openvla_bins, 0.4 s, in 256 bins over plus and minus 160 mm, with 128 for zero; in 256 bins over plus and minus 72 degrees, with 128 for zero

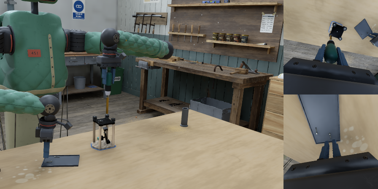R -397 247 1181, -12 97 22, 23 24 -94, 12. L -161 -63 1366, -7 97 24, -77 10 -63, 34. Camera 1344, 5 -97 -24

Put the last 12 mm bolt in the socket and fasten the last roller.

128 128 128 128 128 128 27 128 131 129 128 128 128 56
